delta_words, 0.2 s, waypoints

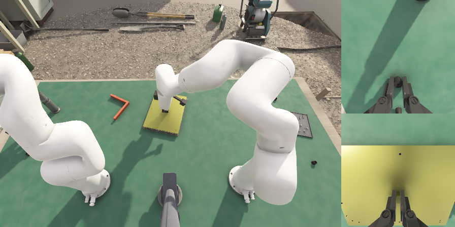R -26 745 519, 0 100 -1, -23 -1 -97, 8. L -698 761 376, 0 100 0, 100 0 0, 17. Camera 795, 0 84 55, 100 0 0

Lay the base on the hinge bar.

R left 3 up 1 away 1 tipaway 0 close 7 L right 0 tipaway 0 close 17
